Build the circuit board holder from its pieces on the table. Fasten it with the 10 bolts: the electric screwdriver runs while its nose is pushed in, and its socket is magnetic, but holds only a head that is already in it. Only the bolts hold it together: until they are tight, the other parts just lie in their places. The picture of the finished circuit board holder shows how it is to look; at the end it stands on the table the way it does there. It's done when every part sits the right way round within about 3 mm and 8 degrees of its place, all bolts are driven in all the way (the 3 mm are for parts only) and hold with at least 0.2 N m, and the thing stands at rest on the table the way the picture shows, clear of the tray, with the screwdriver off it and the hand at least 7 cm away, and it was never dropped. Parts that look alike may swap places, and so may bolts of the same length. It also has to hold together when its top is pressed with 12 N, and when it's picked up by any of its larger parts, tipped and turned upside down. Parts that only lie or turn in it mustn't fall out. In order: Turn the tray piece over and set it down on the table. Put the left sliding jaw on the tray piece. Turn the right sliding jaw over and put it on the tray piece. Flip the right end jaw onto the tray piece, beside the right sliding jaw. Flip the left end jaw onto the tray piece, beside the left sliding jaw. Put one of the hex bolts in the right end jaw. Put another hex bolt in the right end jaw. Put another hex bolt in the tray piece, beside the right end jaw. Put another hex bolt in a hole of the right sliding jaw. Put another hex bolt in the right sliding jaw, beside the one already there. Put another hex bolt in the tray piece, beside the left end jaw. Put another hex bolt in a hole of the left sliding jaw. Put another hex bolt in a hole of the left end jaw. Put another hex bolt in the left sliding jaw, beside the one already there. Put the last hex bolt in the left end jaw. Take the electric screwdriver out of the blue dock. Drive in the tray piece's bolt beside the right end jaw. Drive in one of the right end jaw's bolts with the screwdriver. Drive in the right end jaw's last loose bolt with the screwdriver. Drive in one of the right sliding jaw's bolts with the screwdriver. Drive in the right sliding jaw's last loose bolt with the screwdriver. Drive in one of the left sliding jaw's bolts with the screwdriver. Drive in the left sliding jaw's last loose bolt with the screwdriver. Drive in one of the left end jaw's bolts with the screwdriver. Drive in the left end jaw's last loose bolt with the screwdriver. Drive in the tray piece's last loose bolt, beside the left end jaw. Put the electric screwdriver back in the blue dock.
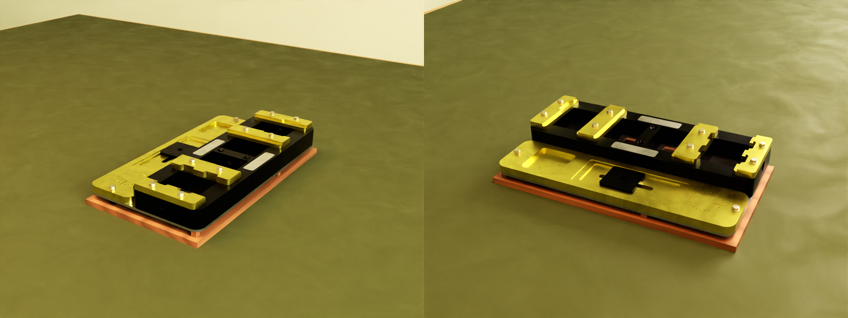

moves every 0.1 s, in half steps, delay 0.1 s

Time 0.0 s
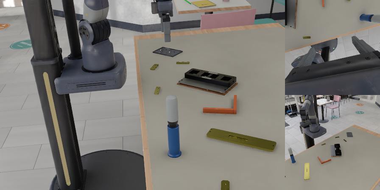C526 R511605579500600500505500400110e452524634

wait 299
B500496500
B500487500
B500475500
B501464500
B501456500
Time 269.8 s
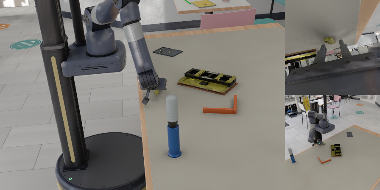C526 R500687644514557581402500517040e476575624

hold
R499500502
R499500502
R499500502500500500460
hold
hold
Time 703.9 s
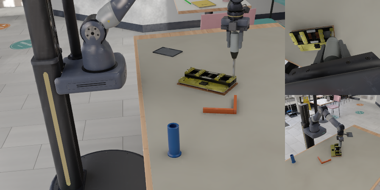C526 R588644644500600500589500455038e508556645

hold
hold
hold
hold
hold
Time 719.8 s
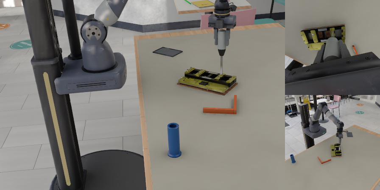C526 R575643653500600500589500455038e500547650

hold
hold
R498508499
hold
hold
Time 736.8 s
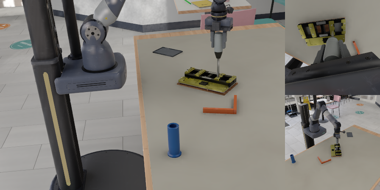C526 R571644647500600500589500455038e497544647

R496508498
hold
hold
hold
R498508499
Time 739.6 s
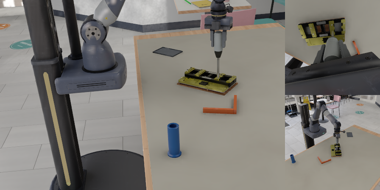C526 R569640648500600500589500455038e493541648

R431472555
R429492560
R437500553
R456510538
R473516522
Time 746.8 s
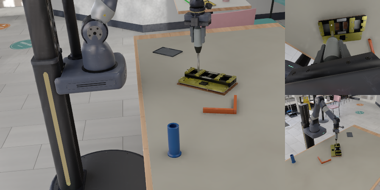C526 R550641662500600500589500455038e482533653

R498508499
R498510499
R498512499
R498510499
hold
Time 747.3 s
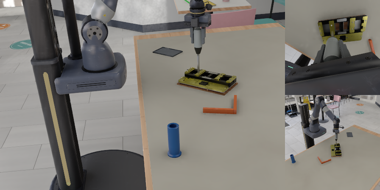C526 R550643662500600500589500455038e482534653

hold
hold
hold
hold
R498506499
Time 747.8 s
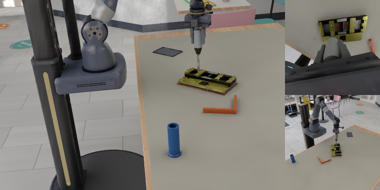C526 R550643662500600500589500455038e482534653

R498508499
hold
hold
hold
hold
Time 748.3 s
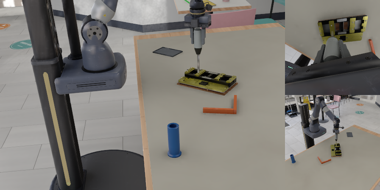C526 R550643662500600500589500455038e483534653

hold
hold
hold
hold
hold
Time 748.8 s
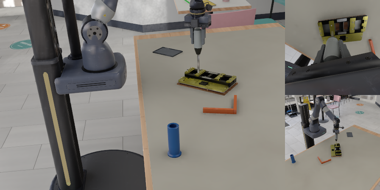C526 R550643662500600500589500455038e483534653

R498508499
hold
hold
hold
hold
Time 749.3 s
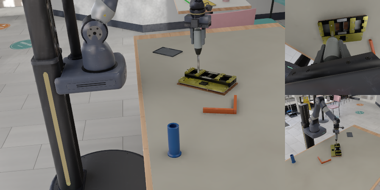C526 R550643662500600500589500455038e483534653

hold
hold
R498508499
hold
hold
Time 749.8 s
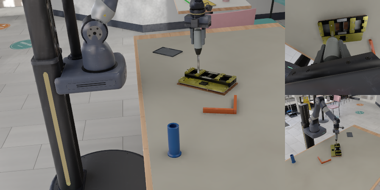C526 R550644662500600500589500455038e483534653

hold
hold
hold
hold
hold
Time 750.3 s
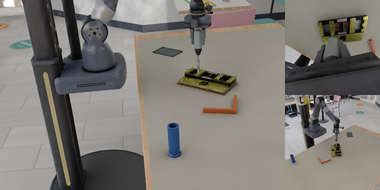C526 R550644662500600500589500455038e483534653

hold
R498508499
hold
hold
hold
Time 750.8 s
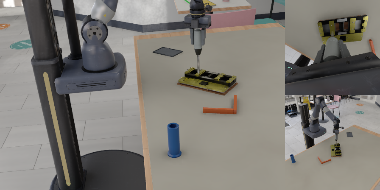C526 R550644662500600500589500455038e483534653

hold
hold
R498508499
hold
hold
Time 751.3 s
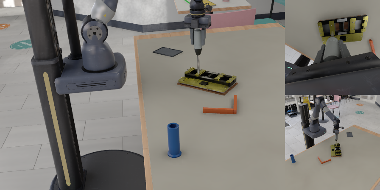C526 R550644662500600500589500455038e483534653

hold
hold
hold
hold
hold
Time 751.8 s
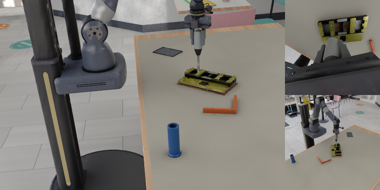C526 R550644662500600500589500455038e483534653

hold
hold
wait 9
R498500499
R498492499
R501480503
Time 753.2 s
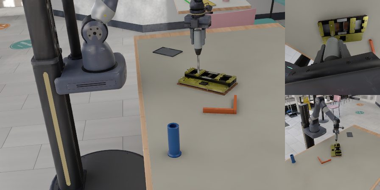C526 R550643662500600500589500455038e483534653

R507468513
R515464523
R522480532
R524492532
R517500524
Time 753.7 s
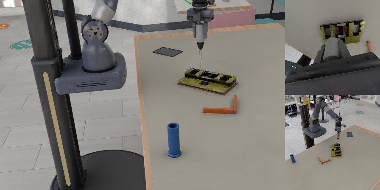C526 R555638669500600500589500455038e484535656

R507502513
R501502503
R500500500
hold
R498498499
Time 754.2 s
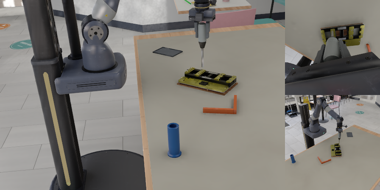C526 R556639671500600500589500455038e485536657

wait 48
R497496496
hold
R496498495
R493500492
R491498491
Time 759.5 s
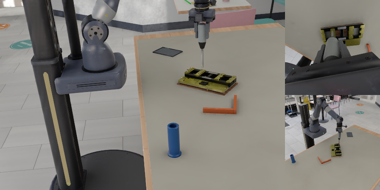C526 R555640670500600500589500455038e485536656

R491498491
R495498493
R497500496
R498502499
hold
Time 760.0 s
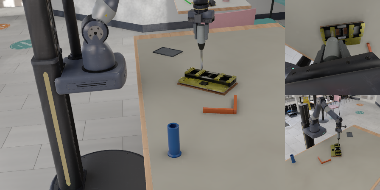C526 R555640669500600500589500455038e485536656

R498500499
hold
hold
R498498499
R498500499
R496500498
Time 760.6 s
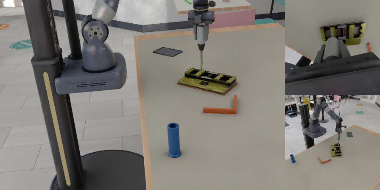C526 R555641669500600500589500455038e485536656

hold
R498498499
hold
hold
hold
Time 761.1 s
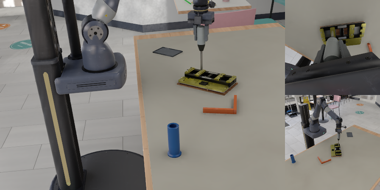C526 R555642669500600500589500455038e485536656

hold
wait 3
R496498498
R498500499
R499502497
R501504498
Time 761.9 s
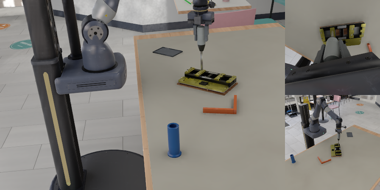C526 R555642669500600500589500455038e485536656

R499508497
R498510499
hold
R498508499
hold
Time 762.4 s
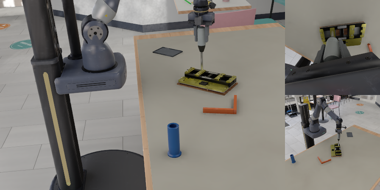C526 R555643669500600500589500455038e486536656

hold
hold
hold
hold
hold
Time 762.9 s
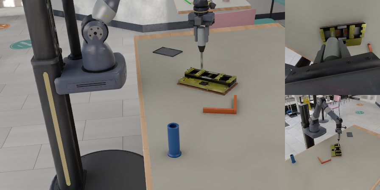C526 R555643669500600500589500455038e486536656

hold
hold
hold
R499508497
hold
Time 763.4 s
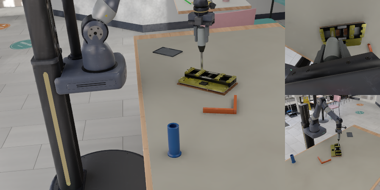C526 R555643669500600500589500455038e486537656

hold
hold
R498506499
hold
hold
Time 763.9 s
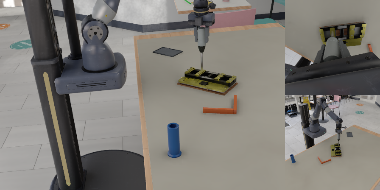C526 R555643669500600500589500455038e486537656

hold
R498508499
hold
hold
hold
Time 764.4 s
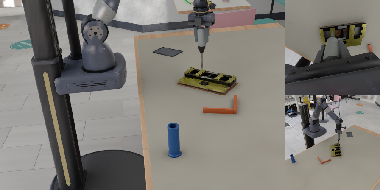C526 R555643669500600500589500455038e486537656

hold
hold
hold
hold
R498508499
